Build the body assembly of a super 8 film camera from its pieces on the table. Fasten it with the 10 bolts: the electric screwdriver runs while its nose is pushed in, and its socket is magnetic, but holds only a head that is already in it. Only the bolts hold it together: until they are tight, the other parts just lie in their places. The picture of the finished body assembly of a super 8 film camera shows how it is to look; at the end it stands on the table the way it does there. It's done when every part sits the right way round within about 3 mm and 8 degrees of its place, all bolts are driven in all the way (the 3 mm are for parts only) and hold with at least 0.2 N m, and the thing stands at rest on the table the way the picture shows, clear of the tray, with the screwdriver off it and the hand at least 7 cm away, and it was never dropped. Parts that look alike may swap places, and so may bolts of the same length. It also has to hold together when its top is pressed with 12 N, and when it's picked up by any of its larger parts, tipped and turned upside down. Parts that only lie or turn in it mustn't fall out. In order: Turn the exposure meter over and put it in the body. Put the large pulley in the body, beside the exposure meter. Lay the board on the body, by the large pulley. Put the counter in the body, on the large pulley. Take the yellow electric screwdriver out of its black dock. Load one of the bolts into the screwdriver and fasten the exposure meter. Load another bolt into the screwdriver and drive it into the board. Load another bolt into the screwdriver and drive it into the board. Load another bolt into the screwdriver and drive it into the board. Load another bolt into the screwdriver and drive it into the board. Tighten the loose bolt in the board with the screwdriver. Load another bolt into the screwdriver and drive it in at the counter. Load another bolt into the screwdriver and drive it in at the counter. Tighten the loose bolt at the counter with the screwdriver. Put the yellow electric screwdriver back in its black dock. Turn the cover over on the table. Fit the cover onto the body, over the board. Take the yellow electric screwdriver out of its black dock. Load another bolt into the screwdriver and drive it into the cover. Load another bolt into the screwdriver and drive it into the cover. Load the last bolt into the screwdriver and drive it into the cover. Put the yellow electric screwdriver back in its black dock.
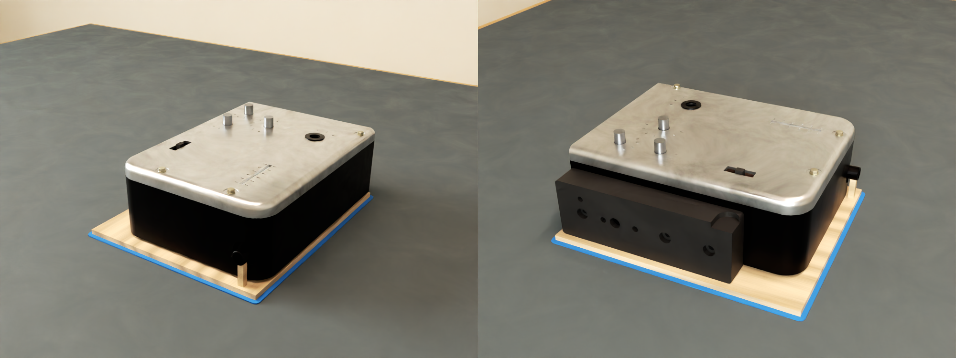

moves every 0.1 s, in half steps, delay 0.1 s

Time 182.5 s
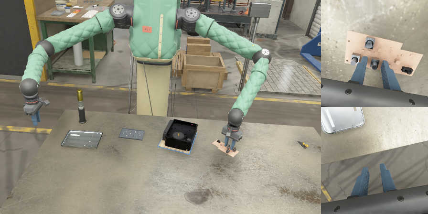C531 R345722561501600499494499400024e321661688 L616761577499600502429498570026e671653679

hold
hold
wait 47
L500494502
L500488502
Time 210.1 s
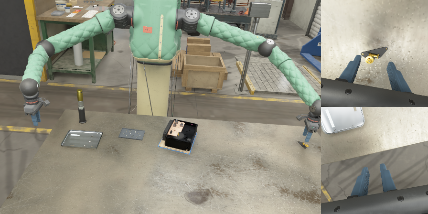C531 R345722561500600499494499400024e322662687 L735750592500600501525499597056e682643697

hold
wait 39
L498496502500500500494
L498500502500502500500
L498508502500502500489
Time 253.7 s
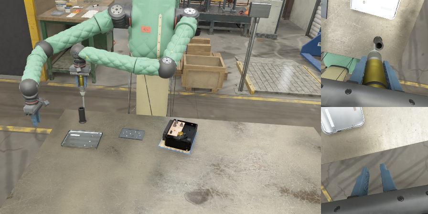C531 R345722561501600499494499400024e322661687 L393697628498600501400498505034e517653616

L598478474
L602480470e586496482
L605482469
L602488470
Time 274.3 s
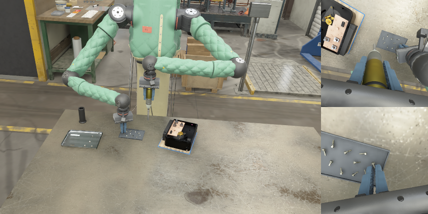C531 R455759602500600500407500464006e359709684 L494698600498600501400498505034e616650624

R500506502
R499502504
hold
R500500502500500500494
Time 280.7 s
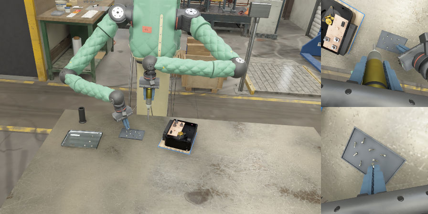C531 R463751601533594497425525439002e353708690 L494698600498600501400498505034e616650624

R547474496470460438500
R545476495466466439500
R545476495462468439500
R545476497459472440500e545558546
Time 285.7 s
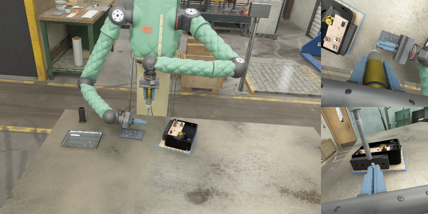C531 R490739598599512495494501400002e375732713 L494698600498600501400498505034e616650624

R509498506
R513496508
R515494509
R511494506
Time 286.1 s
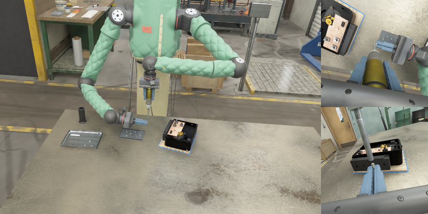C531 R492739599599512495494501400002e375733713 L494698600498600501400498505034e616650624

R508494503
R504492503
R502492502
R502490502
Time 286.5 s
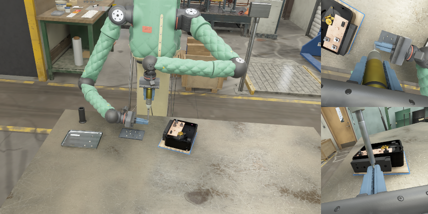C531 R493738600599512495494501400002e376733713 L494698600498600501400498505034e616650624

R502488502
R500488502
R500490502
R500492502500500498509
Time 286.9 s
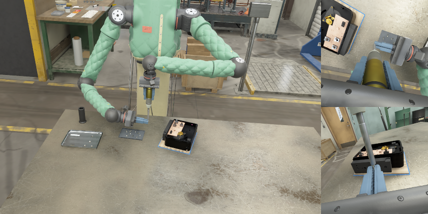C531 R493737600599513495494501400003e375732712 L494698600498600501400498505034e616650624

hold
hold
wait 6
R502494502498500500490
hold
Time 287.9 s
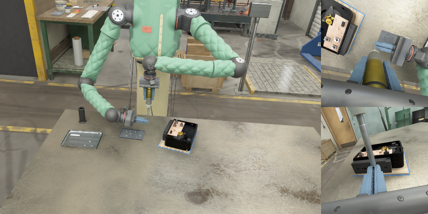C531 R493736600599512495494502400003e375732712 L494698600498600501400498505034e616650624

R500494502
R500490502500500498500
R500486502
R502484500
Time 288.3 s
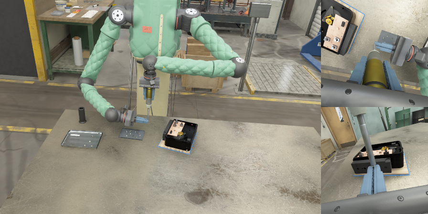C531 R493736600599512494494501400002e375732712 L494698600498600501400498505034e616650624

R500486500
hold
hold
R502492502
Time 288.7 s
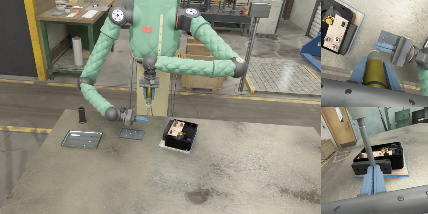C531 R493735599599512494494501400001e375732712 L494697600498600501400498505034e616650624

hold
hold
hold
hold
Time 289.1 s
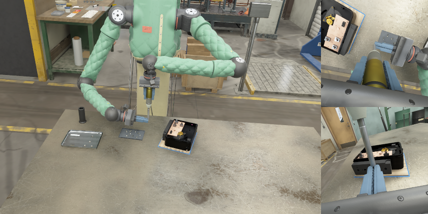C531 R493735599599512494494501400002e375732712 L494697600499600501400499505034e616650624

hold
hold
hold
R502494502500500498515
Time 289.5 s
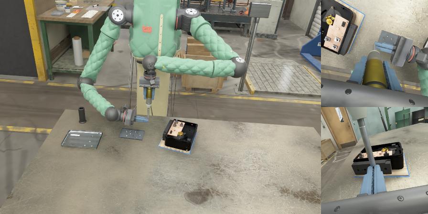C531 R493735599599512494494501400002e375732712 L494697600499600501400499505034e616650624

R502494502500500498512
hold
hold
hold
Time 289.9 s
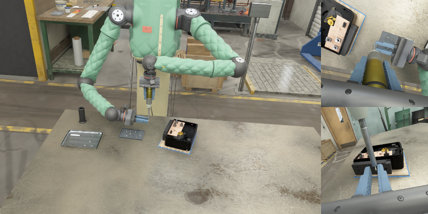C531 R493734599599512494494502400014e375732712 L494698600499600500400499505034e616650624

R500500502
hold
hold
hold
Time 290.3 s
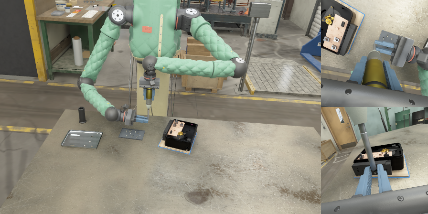C531 R493734599599511494494502400014e375732712 L494698600498600501400498505034e616650624

hold
hold
hold
hold
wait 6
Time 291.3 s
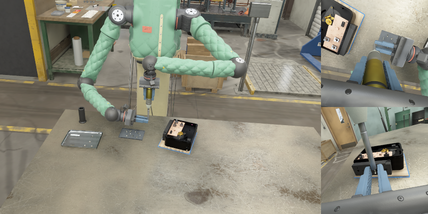C531 R493734599599512494494502400014e375732712 L494698600498600501400498505034e616650624

hold
hold
hold
hold
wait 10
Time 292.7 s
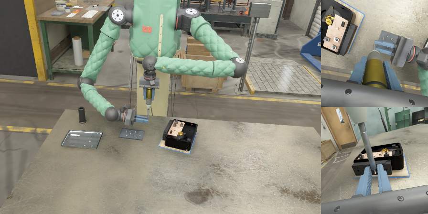C531 R493734599599512494494502400014e375732712 L494698600498600501400498505034e616650624

hold
hold
hold
hold
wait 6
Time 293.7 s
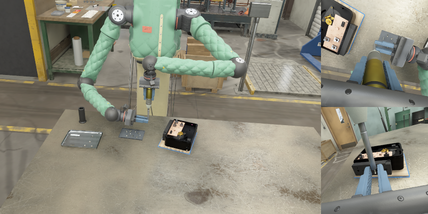C531 R493734599599512494494502400014e375732712 L494698600498600501400498505034e616650624

hold
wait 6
R495498503 L506494501
R489498504 L514494500
R479502503499500506500 L529492497e521492508
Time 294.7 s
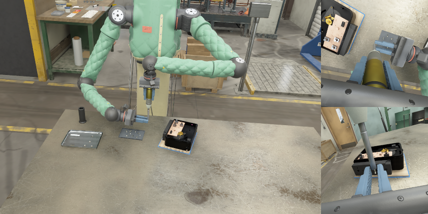C531 R493734600599511494494502400014e375732712 L494698600498600501400498505034e617650624

R471508501498498514500 L542492489
R467514501498498526500 L561492476
R465522502497498540500e449454465 L575494464
R467526503497498552500 L586498458
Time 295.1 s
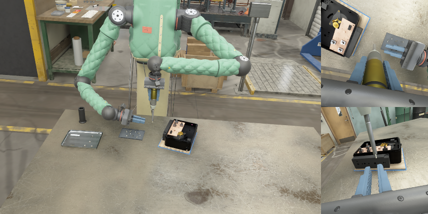C531 R487737600598522495495500400014e368728711 L503698597498600501400498505034e624648627

R467528501496496560500 L591500454
R465530500495496564500 L593500451
R463530502497494566500 L594498449e547484532
R459528501497494568500 L596494449
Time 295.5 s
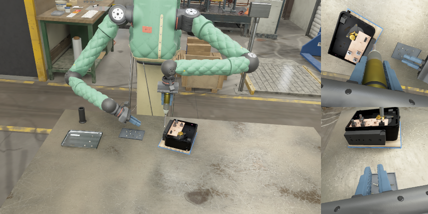C531 R480743600581559496498496400014e356716700 L521698586498600501400498506034e637646636

R459526501497494566500e506462428 L593494453
R457524501499494567500 L588496456
R455522501501492565500 L575500462
R458522499502492563500 L562512468
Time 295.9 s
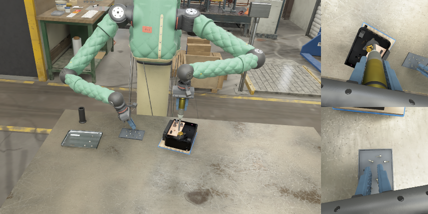C531 R472750600544590497505495400014e354706686 L541699576498600501400498505034e647642643

R465522500501494553500 L547524475
R475516502502494539500 L527528482
R483512505502496527500 L510526491e491508494
R489506504500498514500 L500518498
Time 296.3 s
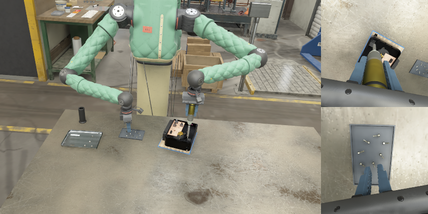C531 R464754599507600499511498401014e358701674 L552704569498600501400498505034e651643647

R495500503 L498506502
L497500504
hold
hold
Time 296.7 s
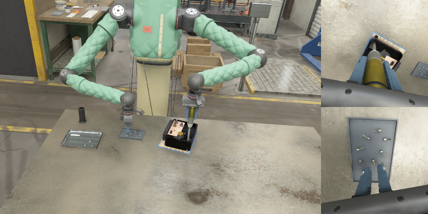C531 R463755599500600499512499401014e359700673 L552707569498600501400498505034e651644648

hold
hold
hold
hold
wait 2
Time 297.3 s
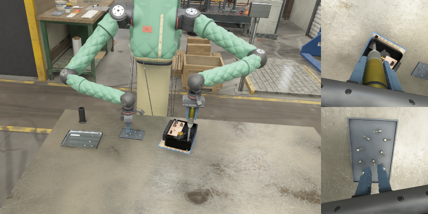C531 R463755599500600499512499401014e359700673 L553707569498600501400498505034e651644648

hold
hold
hold
hold
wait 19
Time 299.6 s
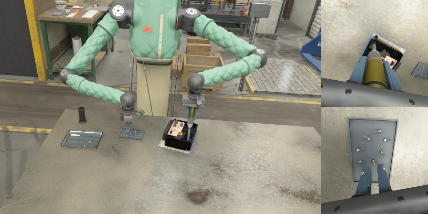C531 R463755599500600499512499401014e359700673 L553707569498600501400498505034e651644648

hold
hold
hold
hold
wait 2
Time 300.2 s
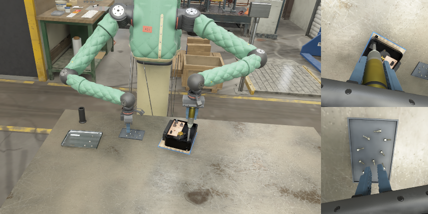C531 R463755599500600499512499401014e359700673 L553707569498600501400498505034e651644648

hold
hold
hold
hold
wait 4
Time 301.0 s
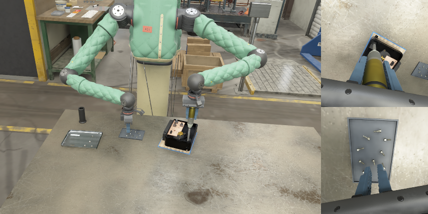C531 R463755599500600499512499401014e359700673 L553707569498600501400498505034e651644648

hold
hold
hold
hold
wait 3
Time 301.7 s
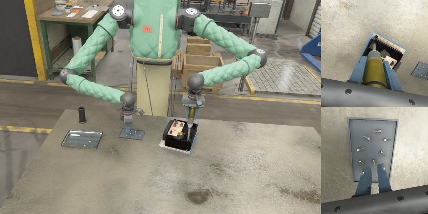C531 R463756599500600499512499401014e359700673 L553707569498600501400498505034e651644648

hold
hold
hold
hold
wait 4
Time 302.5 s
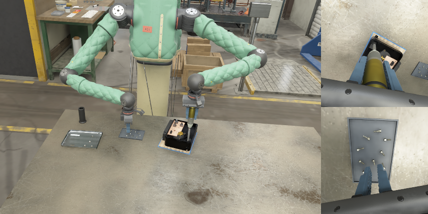C531 R463756599500600499512499401014e359700673 L553707569498600501400498505034e651644648

R500498502500500500496
R500502502 L498498502
R500506502500500500494 L498500502
R498512502 L498502502
R498516502 L498502502
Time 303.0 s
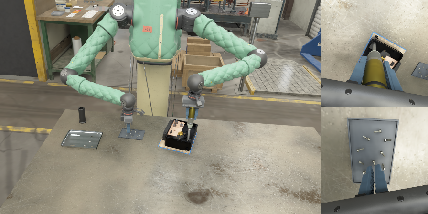C531 R463756599500600499512499401006e360701673 L553708569498600501400498505034e651644648

R498516502 L498504502
R498512500 L498504502
R498508500 L497502504
R498504502e509510497 L497502504
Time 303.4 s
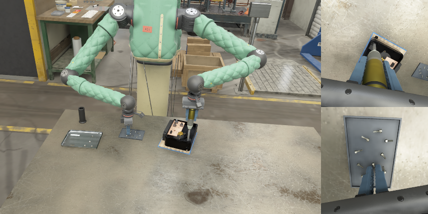C531 R463760599500600499512499401006e360702673 L552710568498600501400498505034e650645648

R497500504 L498502502
R497500504500500500494 L498500502
L498498502
L500500502
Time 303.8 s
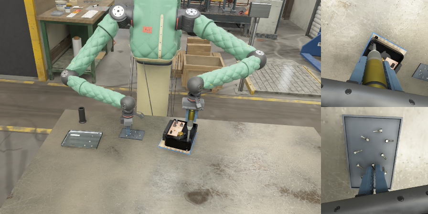C531 R463761599500600499512499401006e360703674 L552711568498600501400498505034e650646647

hold
hold
hold
hold
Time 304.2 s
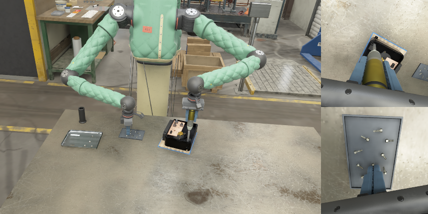C531 R463761599500600499512499401001e360703674 L552711568498600501400498505034e650646648

hold
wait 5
L497502504
hold
L497504504
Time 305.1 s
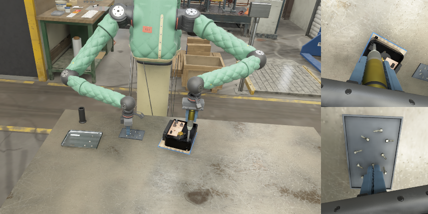C531 R463761599500600500512499401002e360703674 L552711568498600501400498505034e650646647

hold
hold
L500504502
hold
